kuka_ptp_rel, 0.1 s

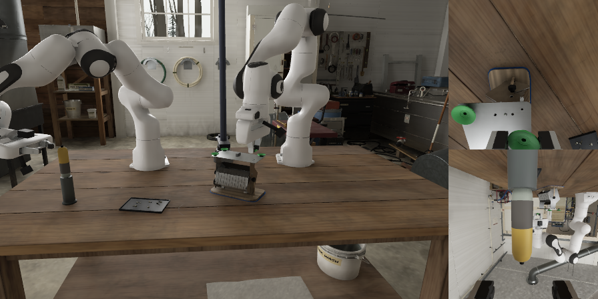R joints -21 47 -46 103 63 130 -166, 425 -655 194, 23 96 -13, -97 23 -1, 56. L joints 16 5 20 135 -2 39 92, 473 63 195, 0 0 -100, 81 -58 1, 28. Camera 1491 -138 473, -96 9 -27, 9 100 1

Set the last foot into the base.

R: PTP_REL {A1 -1.18, A2 1.70, A3 1.57, A4 -0.36, A5 0.78, A6 0.14, A7 -0.68}
L: GRIP(0.0)
